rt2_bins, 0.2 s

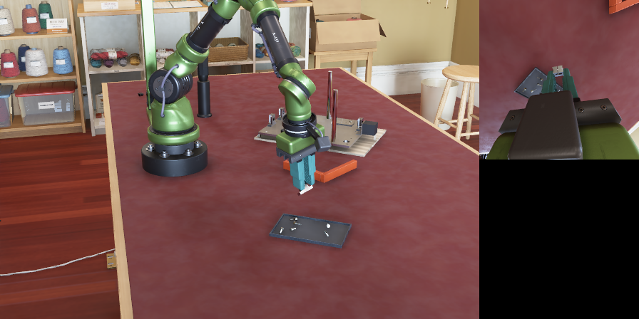R 235 -344 75, 13 14 -98, 91 38 18, 17. Camera -162 -1522 617, 20 91 -37, 98 -22 -1

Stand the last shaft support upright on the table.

0 124 158 123 163 154 152 231
